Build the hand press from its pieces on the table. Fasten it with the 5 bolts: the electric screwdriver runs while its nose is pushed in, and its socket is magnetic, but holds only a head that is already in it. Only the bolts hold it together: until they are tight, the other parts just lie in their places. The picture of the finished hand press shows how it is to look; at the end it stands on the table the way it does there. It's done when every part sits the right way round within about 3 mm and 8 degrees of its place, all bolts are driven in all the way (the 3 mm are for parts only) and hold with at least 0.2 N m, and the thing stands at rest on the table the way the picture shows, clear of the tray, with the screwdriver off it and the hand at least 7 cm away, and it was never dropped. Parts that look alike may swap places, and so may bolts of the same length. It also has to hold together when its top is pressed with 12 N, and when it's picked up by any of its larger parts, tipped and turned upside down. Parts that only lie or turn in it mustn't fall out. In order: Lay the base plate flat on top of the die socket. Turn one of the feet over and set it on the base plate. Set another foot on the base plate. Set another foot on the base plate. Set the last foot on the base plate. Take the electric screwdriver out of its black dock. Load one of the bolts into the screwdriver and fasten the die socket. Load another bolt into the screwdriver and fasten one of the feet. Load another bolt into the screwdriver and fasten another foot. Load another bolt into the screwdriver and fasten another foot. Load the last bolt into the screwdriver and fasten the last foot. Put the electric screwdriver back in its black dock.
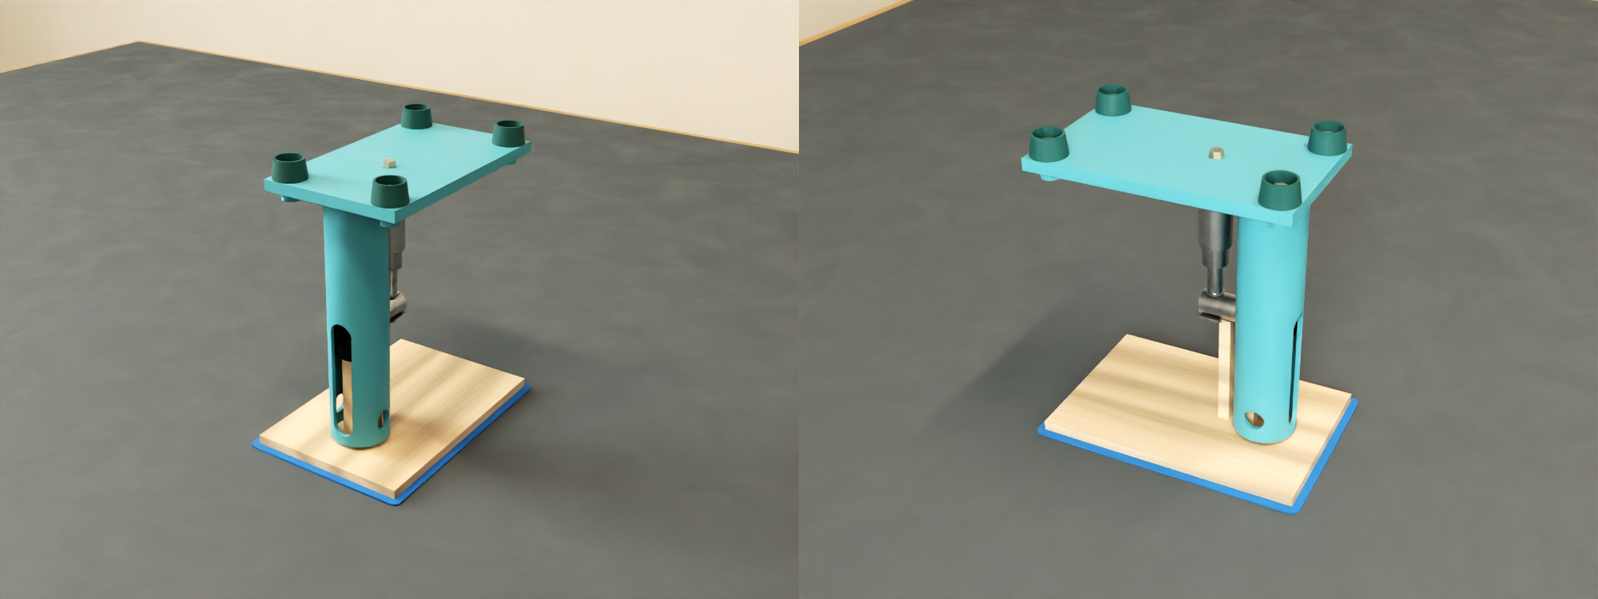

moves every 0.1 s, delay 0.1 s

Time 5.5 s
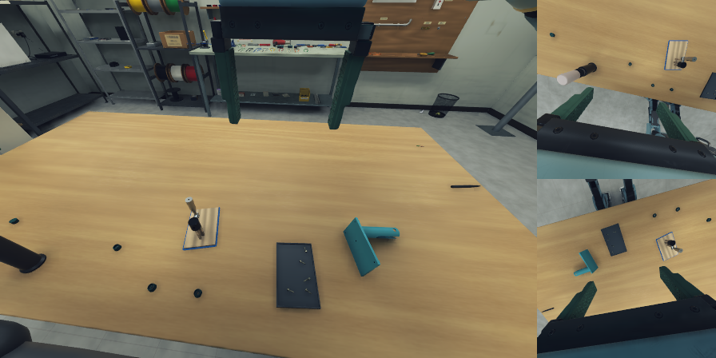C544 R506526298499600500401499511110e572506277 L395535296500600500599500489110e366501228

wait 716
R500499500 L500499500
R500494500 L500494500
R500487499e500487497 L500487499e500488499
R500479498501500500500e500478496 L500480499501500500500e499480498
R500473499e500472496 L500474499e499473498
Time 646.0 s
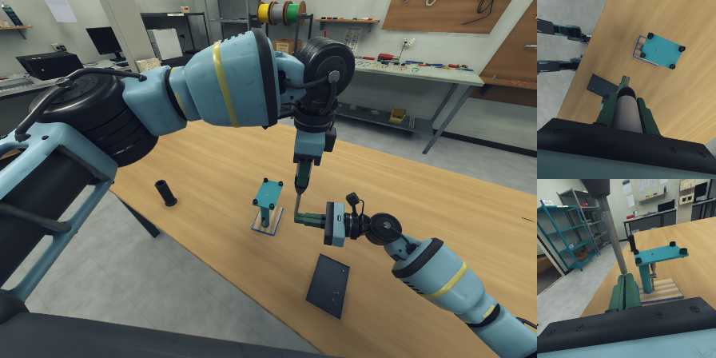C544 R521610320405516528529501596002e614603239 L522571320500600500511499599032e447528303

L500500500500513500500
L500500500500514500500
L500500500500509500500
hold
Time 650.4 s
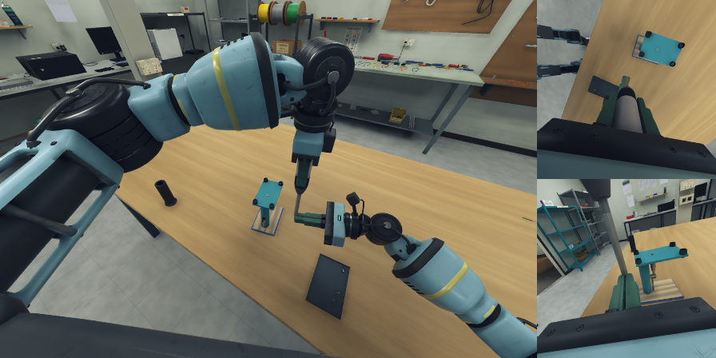C544 R521610320405516528529501596001e614603239 L521571320500600500527500596032e447531303

hold
hold
hold
hold
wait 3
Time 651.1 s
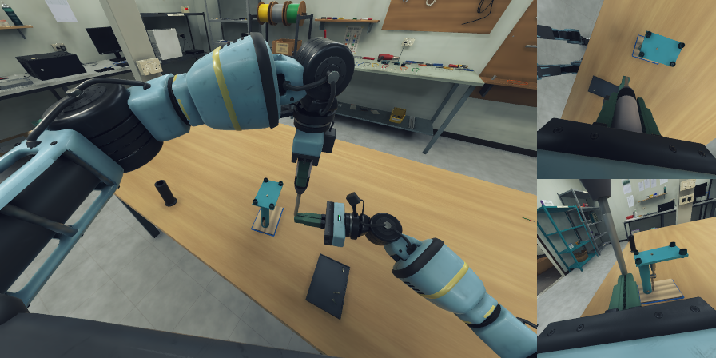C544 R521610320405516528529501596001e614603239 L521571320500600500527500596032e447531303

hold
hold
hold
hold
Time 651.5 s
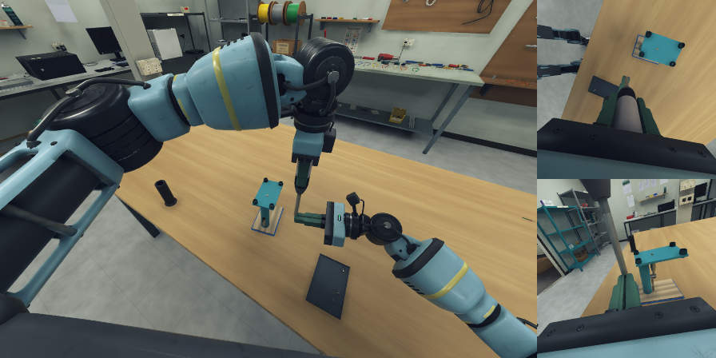C544 R521610320405516528529501596002e614603239 L521571320500600500527500596032e447531303

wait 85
R500500500500500500514
R500500500500500500510
hold
hold
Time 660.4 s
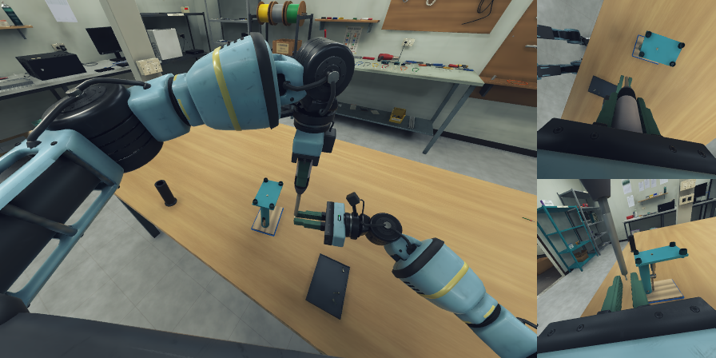C544 R521610320405516528529501596012e614603239 L521571320500600500527500596032e447531303

L500499499
R502500499
R505501497 L500498501
R510502496501499500500 L499498505500501500500
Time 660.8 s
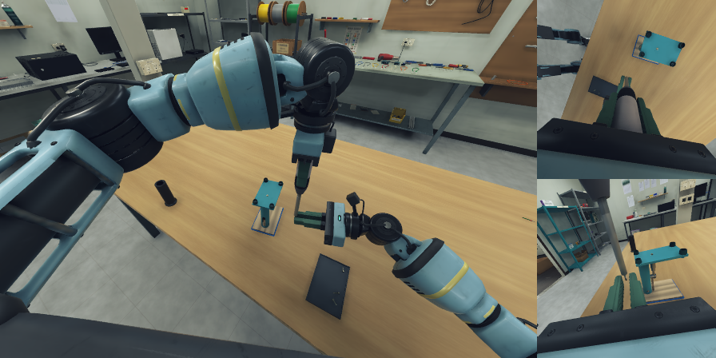C544 R522610320405516528529501596012e615603238 L522571320500600500527500596032e447531303

R514502495502498500500 L498498510500503500500
R516504492504495499500 L496499518500505500500
R515505489507491497500 L494500526500507500500
R513507487510487496500 L492500535501510500500
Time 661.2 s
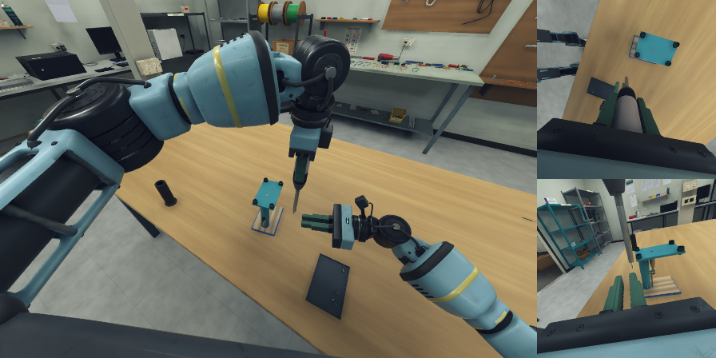C544 R528611317404516524523496597012e617603236 L520571326500600500532500595032e448531303

R509508487513484495500 L491500542501512500500
R506508486515481495500 L490500545500513500500
R504508485516479494500 L491500544500513500500
R503509485517478494500 L492499539501511500500
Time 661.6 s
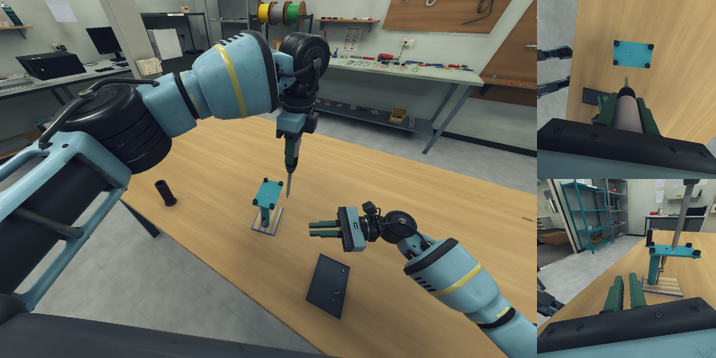C544 R532614311402521503497475597012e616602239 L516571344500600499549500587032e454531302

R504510485517478494500 L493499531501509500500
R505510485517478493500 L495498522501506501500
R505509486517478493500 L497498513501504501500
R506509486517478494500 L499498506
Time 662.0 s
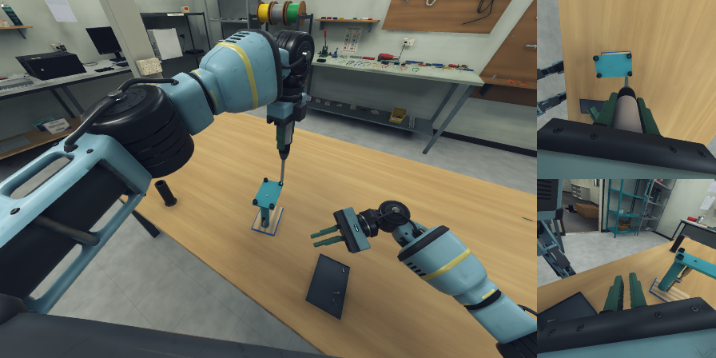C544 R533618304408533478464453581012e613600246 L513571356500600500558500581032e463531300

R506510486517478494500e497489512
R507510487518479493500
R507510487518479493500
R507512486517478493500
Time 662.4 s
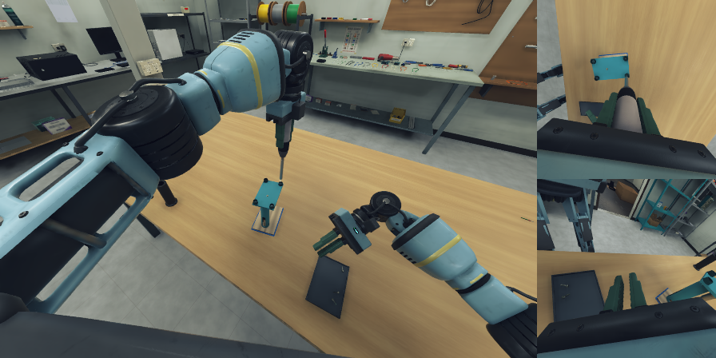C544 R536624299422550461437440550012e613597251 L513572357500600500559500580032e464531300

R507510488517478494500
R507510489517478494500
R507511489517478493500
R507510490517478493500
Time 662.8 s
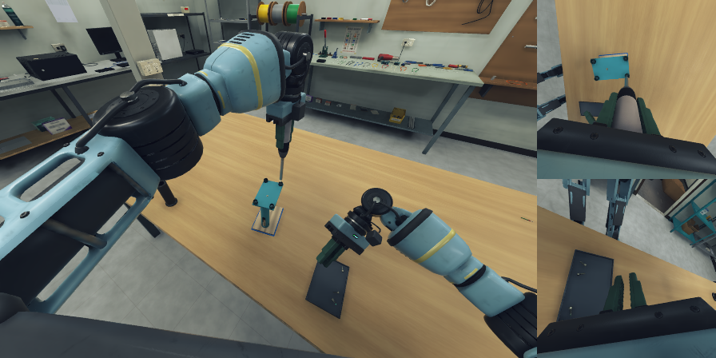C544 R539629294442567454421439510012e612594254 L513572357500600500559500581032e464531300

R507510490517479494500
R508510490517479494500
R509510490517478493500
R509509491518478493500
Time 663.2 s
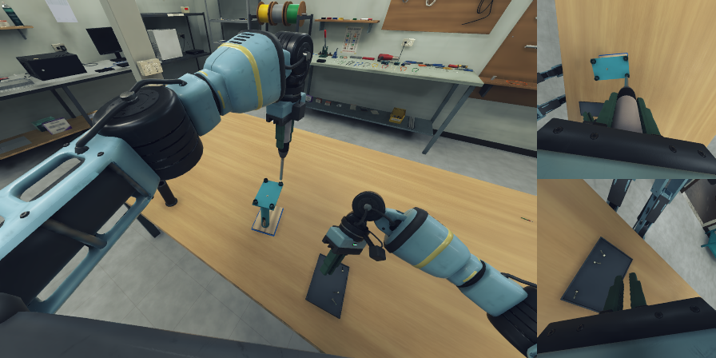C544 R542633289465584458419450469012e614592255 L513572357500600500559500581032e464531300

R508509492518478494500
R507509492517479494500
R506508492517479494500
R506508493517479494500e509490500
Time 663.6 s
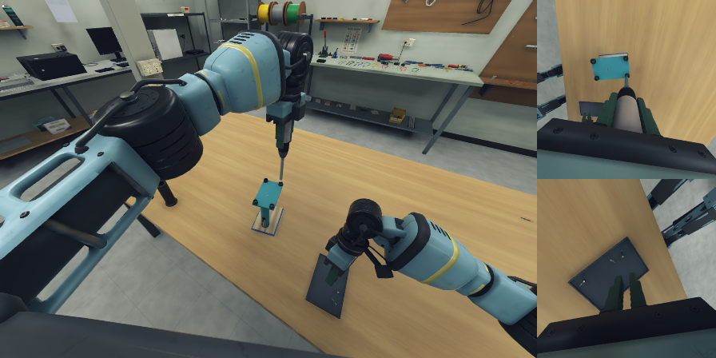C544 R546637285485595474432471433012e616591253 L513572357500600500559500581032e464531300

R506508494516480494500
R505507495513483495500e507492500
R503505495510486496500
R502503497507490497500e504491502
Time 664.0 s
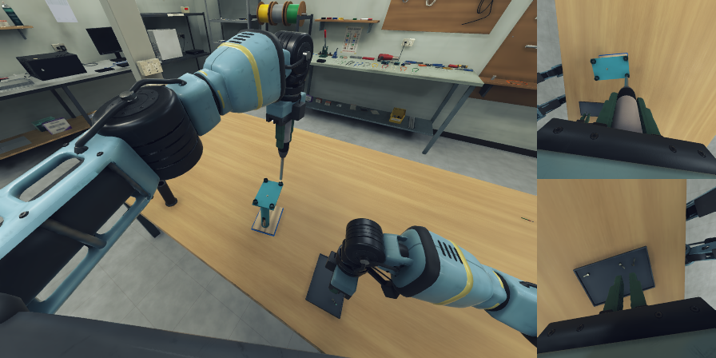C544 R548640283497600494453493412012e619587253 L513571357500600500559500581032e464531300

R502502498505494498500e504490503
hold
hold
hold
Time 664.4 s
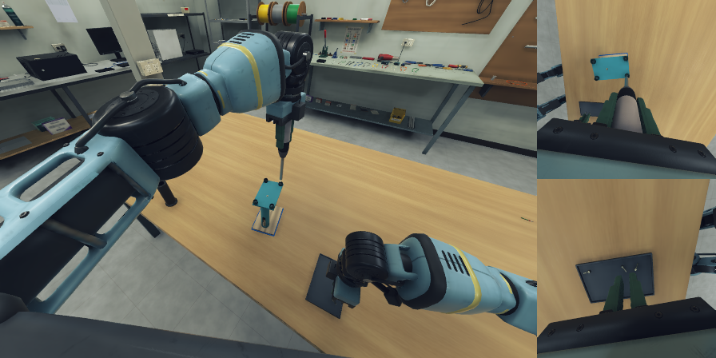C544 R549641282500600500459500409012e620585254 L513572357500600500559500581032e464531300

R500500500
hold
hold
hold
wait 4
